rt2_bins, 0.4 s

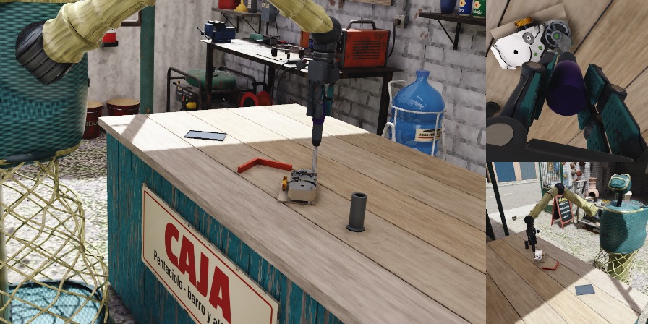R 830 -345 236, 0 -1 -100, 88 47 -1, 35. Base. Camera -15 -1999 643, 33 89 -30, 94 -33 6

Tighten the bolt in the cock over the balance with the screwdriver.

0 128 128 127 128 128 128 198 128 128 128
